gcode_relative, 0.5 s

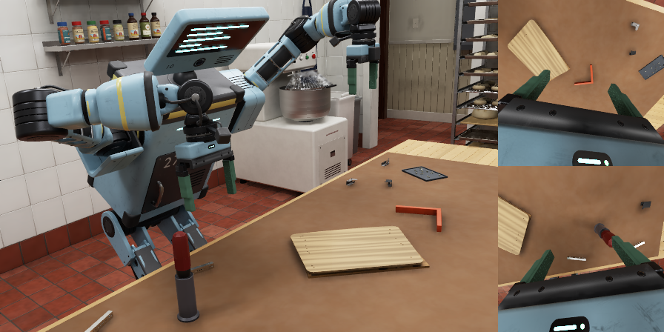R 512 -292 1016, 11 -1 -99, 0 -100 1, 110. L 532 321 1159, 0 0 -100, 0 100 0, 110. Base. Camera 1190 -922 1352, -64 71 -29, 75 65 -6

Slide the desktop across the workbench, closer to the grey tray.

T1 G91 G1 X-15.6 Y-7.3 Z10.4 A0.4 B5.5 C-0.1 S110.0
